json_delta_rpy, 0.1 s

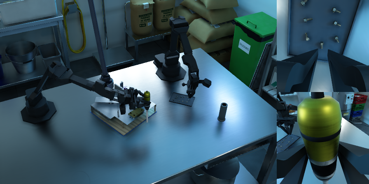R 480 77 207, 30 90 -33, 95 -31 1, 34. L 377 430 36, 0 1 -100, -78 63 1, 14. Camera 1635 -504 1308, -71 32 -63, 42 91 -1

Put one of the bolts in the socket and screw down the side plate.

{"right": {"grip": 0.44}, "left": {"position": {"x": 0.9, "y": -0.1, "z": -0.4}, "rotation": {"roll": -0.1, "pitch": -0.4, "yaw": 0.5}, "grip": 0.21}}
